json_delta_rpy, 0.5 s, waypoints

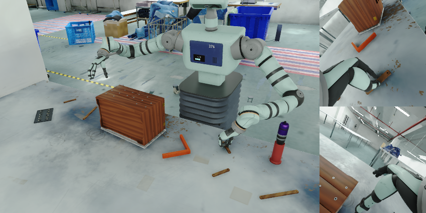R 498 -427 274, 31 23 -92, 95 -8 30, 81, tips 13 -10 103, 18 89 104, 3 90 105. L 412 241 14, -20 2 -98, -60 79 14, 2, tips 13 -29 104, 14 -50 105, 5 -37 62. Base. Camera 1340 475 750, -74 -47 -49, -52 85 -4

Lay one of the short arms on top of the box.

{"right": {"position": {"x": 0.1, "y": 0.1, "z": 0.0}, "thumb": {"thumb_x": -0.1, "thumb_y": 0.1, "thumb_z": 0.0}, "middle": {"middle_x": -0.1, "middle_y": -0.1, "middle_z": 0.0}}, "left": {"position": {"x": -9.2, "y": 11.4, "z": -1.2}, "rotation": {"roll": -0.8, "pitch": -0.8, "yaw": 0.1}, "grip": 0.04, "thumb": {"thumb_x": 0.1, "thumb_y": 1.3, "thumb_z": 0.8}, "index": {"index_x": -1.0, "index_y": -0.1, "index_z": 0.0}, "middle": {"middle_x": 0.0, "middle_y": -0.1, "middle_z": -0.7}}}
